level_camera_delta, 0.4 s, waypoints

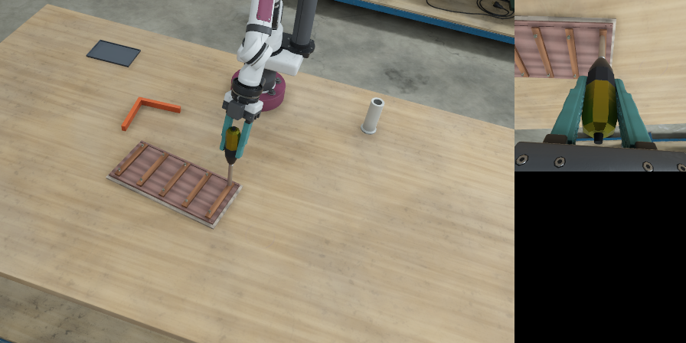R 15 859 824, -16 95 -26, 86 0 -51, 33. Camera 1781, 7 75 66, 100 -9 0

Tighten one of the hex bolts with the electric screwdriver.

R499504500500500500490
